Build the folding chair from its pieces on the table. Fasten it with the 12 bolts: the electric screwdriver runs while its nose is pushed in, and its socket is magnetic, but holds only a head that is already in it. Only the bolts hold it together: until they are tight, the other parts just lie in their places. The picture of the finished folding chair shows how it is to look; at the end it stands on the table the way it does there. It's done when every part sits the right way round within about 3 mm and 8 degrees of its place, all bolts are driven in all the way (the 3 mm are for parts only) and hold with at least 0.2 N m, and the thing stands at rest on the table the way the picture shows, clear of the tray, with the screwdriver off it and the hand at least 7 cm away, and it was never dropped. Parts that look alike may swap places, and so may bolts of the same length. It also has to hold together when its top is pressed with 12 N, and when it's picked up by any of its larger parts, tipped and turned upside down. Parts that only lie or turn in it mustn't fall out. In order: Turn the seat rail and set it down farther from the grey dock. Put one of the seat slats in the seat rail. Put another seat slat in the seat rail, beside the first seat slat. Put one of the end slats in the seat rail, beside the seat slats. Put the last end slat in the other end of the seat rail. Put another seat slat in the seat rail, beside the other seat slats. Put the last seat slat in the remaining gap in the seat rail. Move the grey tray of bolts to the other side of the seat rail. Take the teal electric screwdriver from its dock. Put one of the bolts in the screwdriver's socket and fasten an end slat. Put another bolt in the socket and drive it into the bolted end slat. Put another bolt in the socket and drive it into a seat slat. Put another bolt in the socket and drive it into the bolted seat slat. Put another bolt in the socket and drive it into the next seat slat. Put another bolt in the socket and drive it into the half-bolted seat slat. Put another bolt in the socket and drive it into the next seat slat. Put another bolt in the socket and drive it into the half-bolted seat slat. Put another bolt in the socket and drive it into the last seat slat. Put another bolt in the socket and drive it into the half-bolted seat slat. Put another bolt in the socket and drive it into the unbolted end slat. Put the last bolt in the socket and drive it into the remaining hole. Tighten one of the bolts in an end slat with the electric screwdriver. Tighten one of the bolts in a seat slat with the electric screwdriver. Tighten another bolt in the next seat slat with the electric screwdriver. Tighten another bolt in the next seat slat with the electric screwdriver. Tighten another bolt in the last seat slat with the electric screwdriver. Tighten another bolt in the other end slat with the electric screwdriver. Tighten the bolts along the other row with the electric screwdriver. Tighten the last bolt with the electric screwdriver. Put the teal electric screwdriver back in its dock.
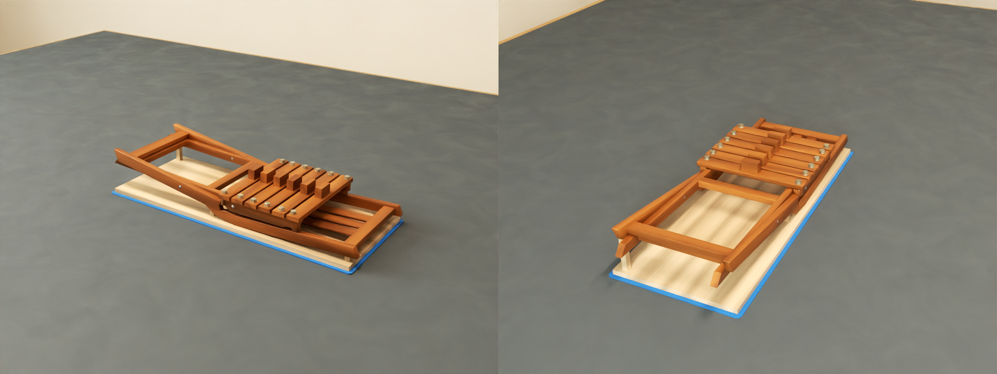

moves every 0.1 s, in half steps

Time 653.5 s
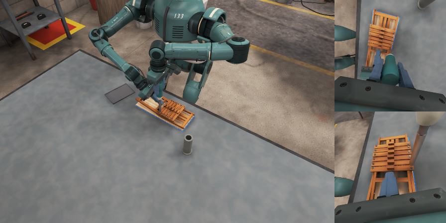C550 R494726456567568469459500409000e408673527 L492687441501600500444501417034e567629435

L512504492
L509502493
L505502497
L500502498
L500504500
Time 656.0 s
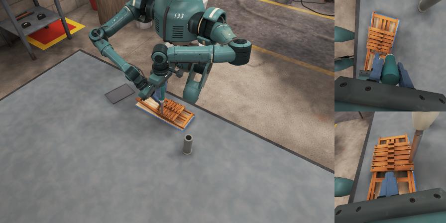C550 R494726456567568469459499409000e408673527 L494691440501600500445500417034e568631435

hold
L500508500
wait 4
L500506500
L500502500
L500500500
L500500500
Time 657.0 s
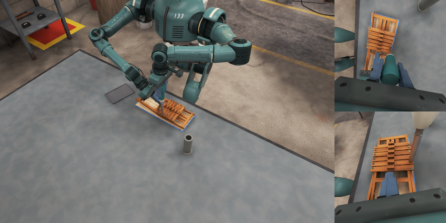C550 R494726456567568469459499409000e408673527 L494690440501600500444500417034e568631435

hold
L500502500
hold
hold
hold
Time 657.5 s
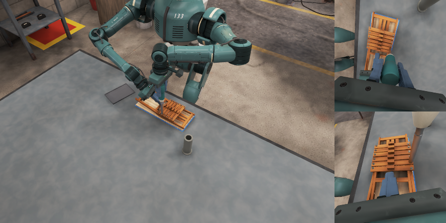C550 R494726456567568469459500409000e408673527 L494690440501600500444500417034e568631435

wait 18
L498500500
L498496500e500492502
L500490500
L500484500
L500482500
